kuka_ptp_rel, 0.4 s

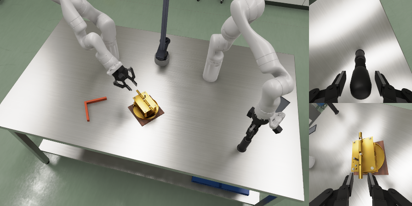R joints -36 36 -64 134 -20 9 44, 364 -86 162, 11 63 -77, 69 -61 -40, 30. L joints -13 30 21 88 -11 62 -24, 507 554 204, 4 3 -100, 87 -50 2, 60. Camera 1139 258 1235, -54 -15 -83, -25 97 -1

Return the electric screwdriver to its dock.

R: PTP_REL {A1 -0.52, A2 -2.04, A3 0.52, A4 -0.94, A5 0.08, A6 2.81, A7 -0.50}
L: PTP_REL {A1 0.06, A2 -0.37, A3 0.10, A4 -0.59, A5 0.16, A6 0.93, A7 -0.14}
